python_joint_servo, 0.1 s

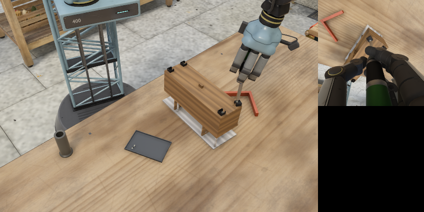R joints -37 51 -21 58 9 81 64, 805 340 1058, -9 -18 -98, 72 -69 7, 21, tips 0 -19 176, 30 -5 174, 0 26 179, -30 -7 174. Torso joints 504. Base. Camera 1377 -184 1638, -65 28 -71, 39 92 0
arm.servo_j([-0.643, 0.898, -0.368, 1.013, 0.151, 1.420, 1.123])
arm.gripper.move(0.021)
arm.move_thumb(0.000, -0.019, 0.176)
arm.move_index(0.030, -0.005, 0.174)
arm.move_middle(0.000, 0.026, 0.179)
arm.move_ring(-0.030, -0.007, 0.174)
torso.move(0.504)
base.move(0.000, 0.000, 0.000)

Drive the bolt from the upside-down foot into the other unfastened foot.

arm.servo_j([-0.644, 0.899, -0.368, 1.018, 0.152, 1.412, 1.125])
arm.gripper.move(0.006)
arm.move_thumb(0.000, -0.005, 0.170)
arm.move_index(0.030, -0.004, 0.174)
arm.move_middle(0.000, 0.004, 0.171)
arm.move_ring(-0.030, -0.007, 0.173)
